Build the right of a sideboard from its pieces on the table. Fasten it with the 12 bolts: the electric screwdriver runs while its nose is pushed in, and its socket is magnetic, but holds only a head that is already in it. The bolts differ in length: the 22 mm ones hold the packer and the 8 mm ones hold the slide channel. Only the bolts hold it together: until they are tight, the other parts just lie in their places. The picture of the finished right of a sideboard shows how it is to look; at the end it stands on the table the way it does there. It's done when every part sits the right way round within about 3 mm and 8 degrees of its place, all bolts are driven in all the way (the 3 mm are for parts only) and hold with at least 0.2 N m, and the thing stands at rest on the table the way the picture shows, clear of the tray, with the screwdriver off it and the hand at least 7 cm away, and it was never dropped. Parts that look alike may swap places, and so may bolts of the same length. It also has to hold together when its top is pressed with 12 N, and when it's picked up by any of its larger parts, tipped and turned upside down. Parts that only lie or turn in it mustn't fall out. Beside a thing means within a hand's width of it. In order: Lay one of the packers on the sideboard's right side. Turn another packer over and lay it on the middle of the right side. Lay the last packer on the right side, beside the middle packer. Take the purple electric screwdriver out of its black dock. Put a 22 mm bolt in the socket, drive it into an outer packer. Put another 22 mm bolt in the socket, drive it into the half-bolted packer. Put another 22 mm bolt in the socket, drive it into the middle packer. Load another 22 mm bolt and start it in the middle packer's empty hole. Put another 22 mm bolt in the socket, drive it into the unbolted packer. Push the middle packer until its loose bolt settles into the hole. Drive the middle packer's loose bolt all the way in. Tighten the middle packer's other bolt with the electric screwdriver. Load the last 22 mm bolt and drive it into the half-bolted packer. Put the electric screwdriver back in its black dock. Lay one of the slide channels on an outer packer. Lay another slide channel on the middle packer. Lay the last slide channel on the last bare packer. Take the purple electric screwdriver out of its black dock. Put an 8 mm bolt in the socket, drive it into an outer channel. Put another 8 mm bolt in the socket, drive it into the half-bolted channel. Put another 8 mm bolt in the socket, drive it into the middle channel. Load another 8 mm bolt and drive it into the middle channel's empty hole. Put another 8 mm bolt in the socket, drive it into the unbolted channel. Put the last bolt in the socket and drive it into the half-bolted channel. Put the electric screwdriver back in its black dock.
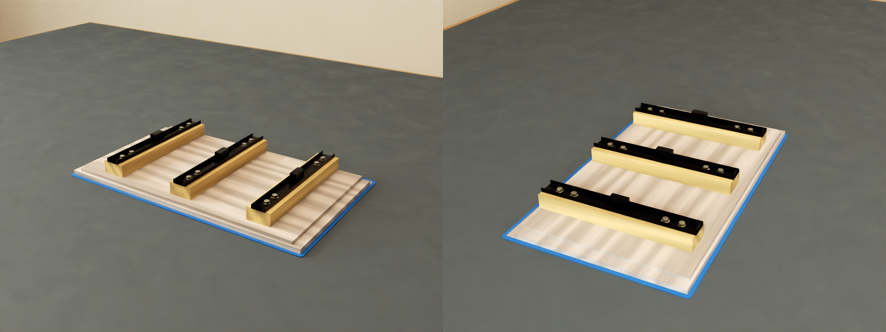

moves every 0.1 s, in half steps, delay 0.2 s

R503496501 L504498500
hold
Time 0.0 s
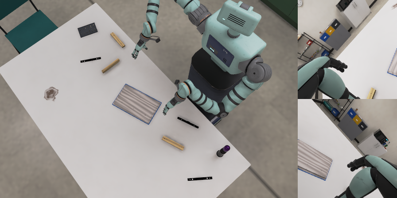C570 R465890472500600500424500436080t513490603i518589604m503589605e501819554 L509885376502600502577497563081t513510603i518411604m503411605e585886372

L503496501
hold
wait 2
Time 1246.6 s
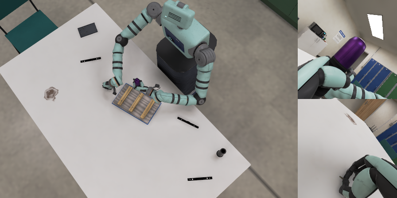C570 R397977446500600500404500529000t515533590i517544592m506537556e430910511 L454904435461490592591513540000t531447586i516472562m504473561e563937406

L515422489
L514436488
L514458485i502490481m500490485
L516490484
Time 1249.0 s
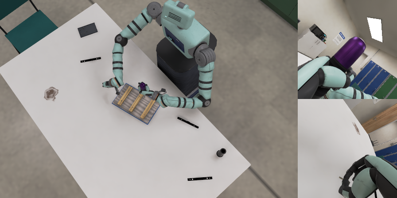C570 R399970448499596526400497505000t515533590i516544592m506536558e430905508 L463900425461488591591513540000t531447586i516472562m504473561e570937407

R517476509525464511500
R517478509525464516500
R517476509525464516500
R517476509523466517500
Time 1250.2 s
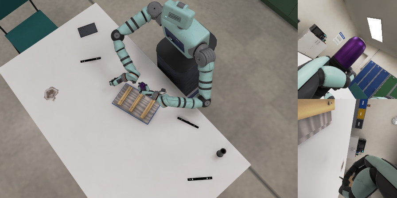C570 R407955453433558546436487424000t515533590i516544591m506537559e424897512 L463900425461488591591513540000t531447586i516472562m505473561e570937407

R514478513522464522500
R513478515521464520500
R513480515518470520500 Lm499490486
R511484512515478514500 Li501490480
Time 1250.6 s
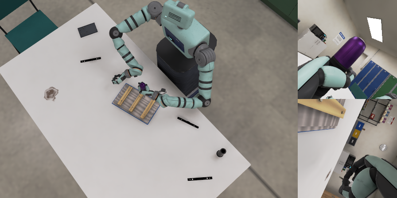C570 R410950455413537532463493407000t515533590i516544591m506537559e422892514 L463900425461488591591513540000t531447586i516472562m505473561e570937407

R507488505509486508500e500480496
R502494503 Lt497490494
hold
R502498503500500500500
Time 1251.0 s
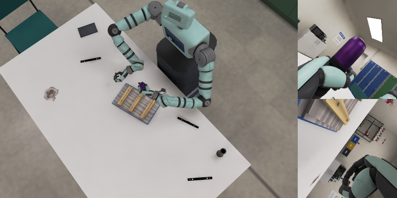C570 R412946457404524518482500402000t515533590i516544591m506537559e421886515 L463900425461488591591513540000t531447586i516472562m504473561e570937407

hold
hold
hold
hold
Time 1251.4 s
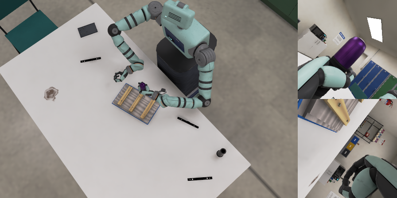C570 R412946457404524518482501402000t515533590i516544591m506537559e421886515 L463900425461488591591513540000t530447587i516472562m504473561e570937407

L497494506497502499500m501490486
L482490517
L463486532497504499500
L442482549499506498500
L425478558499506498500
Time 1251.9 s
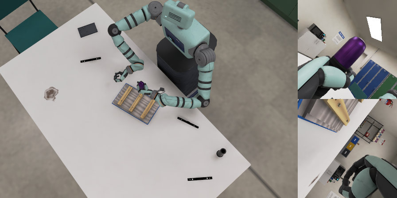C570 R412946457404524518482501402000t515533590i516544591m506537559e421886515 L458899428463489592592513538000t530447587i516472562m505473561e565936406

L421478563497506499500
L421478563497506499500m500490486
L422478565497506499500i502490481
L425476566497506499500
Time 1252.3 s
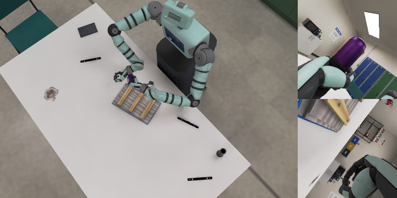C570 R411947457405524518482501402000t515533590i516544591m506537559e421886515 L441895441469489594594513533000t530447587i516472562m505473561e546933406

L426474567497506499500
L426474567497506499500
L426474565497506499500m499490486
L429476561497504499500
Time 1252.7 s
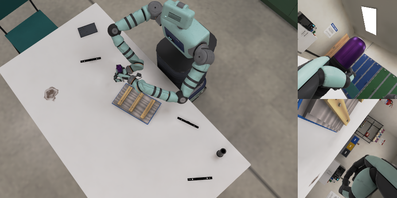C570 R411947457405524518482501402000t515533590i516544591m506537559e421886515 L424891456475490596596513526000t530447587i516472562m505473561e526927413

L442480549497502499500t498490493
L461484536497502499500
L481490520
hold
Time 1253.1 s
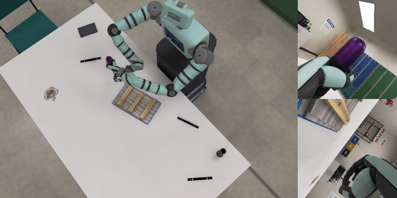C570 R411947457405524518482501402000t515533590i516544591m506537559e421886515 L411887467479491597597513522000t530447586i516472562m504473561e513921422

Lm500490486
L503494498
hold
hold
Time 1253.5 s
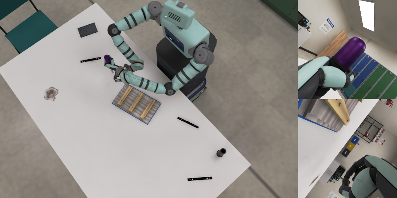C570 R411947457405524518482501402000t515533590i516544591m506537559e421886515 L410887467479491597597513522000t530446586i516472562m504473561e512921422

hold
R503496501
hold
hold
hold
hold
Lm501490486
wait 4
Lm500490486
hold
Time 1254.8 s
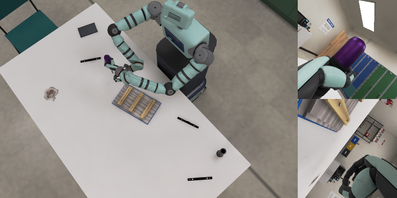C570 R411946457405524518482501402000t515533590i516544591m506537559e421886515 L410887467479491597597513523000t531446586i516472562m504473561e512921422

hold
hold
Lm499490486
hold
hold
hold
hold
hold
hold
hold
hold
Lm500490486
hold
hold
Lt498490494
hold
hold
hold
hold
hold
Lm501490486
hold
hold
hold
hold
Lm500490486
hold
hold
Lm499490486
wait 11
Lm500489487
hold
hold
hold
hold
hold
hold
hold
Lm501490486
hold
hold
Lm500490486
hold
hold
hold
hold
hold
Lm499490486
hold
Rt499502499
hold
